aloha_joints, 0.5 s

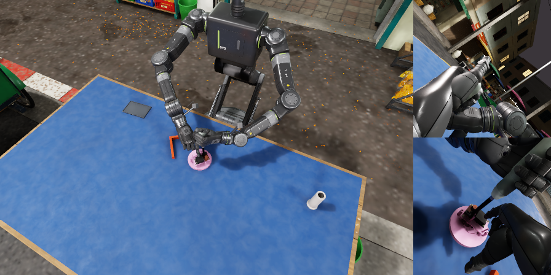R joints 79 12 -82 58 87 -46 -19, 617 43 68, 4 6 -100, 51 86 7, 69, tips 15 -10 124, 15 104 124, 6 43 74, -10 40 66, -21 39 59. L joints 63 34 -74 68 22 38 137, 614 54 234, -12 -97 22, -98 9 -15, 0, tips 68 -94 79, 21 -42 82, 6 -32 72, -11 -30 68, -28 -41 71. Torso joints 253. Base. Camera 1176 413 1065, -52 -27 -81, -45 89 -1
[1.105, 0.593, -1.288, 1.182, 0.380, 0.658, 2.391, 0.00, 0.068, -0.094, 0.079, 0.021, -0.042, 0.082, 0.006, -0.032, 0.072, -0.011, -0.030, 0.068, -0.028, -0.041, 0.071, 1.372, 0.202, -1.439, 1.007, 1.523, -0.801, -0.334, 0.72, 0.015, -0.010, 0.124, 0.015, 0.104, 0.124, 0.006, 0.043, 0.074, -0.010, 0.040, 0.066, -0.021, 0.039, 0.059, 0.253, 0.000, 0.000, 0.000]

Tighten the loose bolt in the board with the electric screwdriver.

[1.086, 0.573, -1.291, 1.138, 0.379, 0.688, 2.385, 0.00, 0.064, -0.096, 0.080, 0.021, -0.042, 0.077, 0.006, -0.034, 0.066, -0.011, -0.032, 0.062, -0.028, -0.041, 0.070, 1.373, 0.197, -1.437, 0.997, 1.527, -0.803, -0.342, 0.72, 0.015, -0.010, 0.124, 0.015, 0.104, 0.124, 0.006, 0.043, 0.074, -0.010, 0.040, 0.066, -0.021, 0.039, 0.059, 0.252, 0.000, 0.000, 0.000]
